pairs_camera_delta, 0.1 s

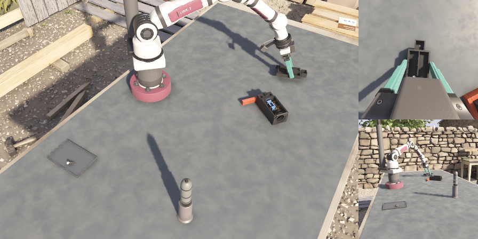R 488 -215 1358, 43 67 61, -18 72 -67, 60. Camera 880, 0 -68 -73

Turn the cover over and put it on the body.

position x=-27 y=+4 z=-30 rotation rx=+1.0 ry=-0.6 rz=+6.7 grip=-10
